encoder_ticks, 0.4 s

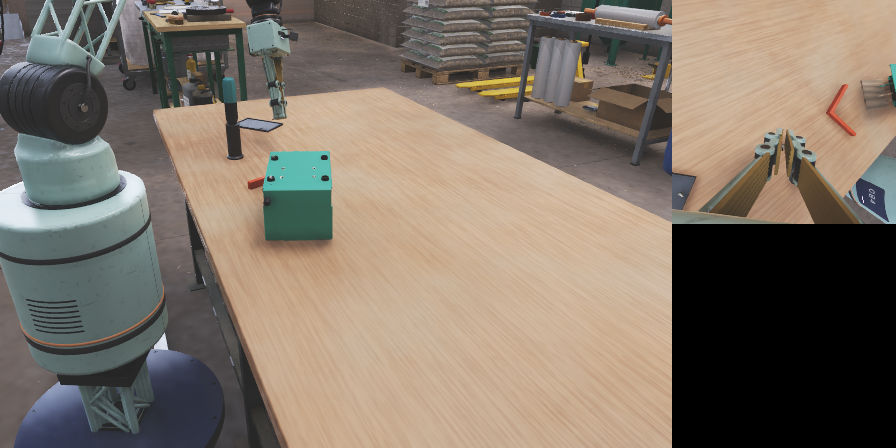R joints 24 35 109 -21 53 -87, 576 -342 118, -35 -15 -92, -92 23 31, 5. Torso joints 15. Base. Camera -928 -573 538, 89 4 -46, 5 -100 0
2316,2451,3287,1813,2652,1059,5,15,0,0,2048

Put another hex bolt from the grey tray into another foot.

2351,2465,3287,1785,2762,1205,7,15,0,0,2048
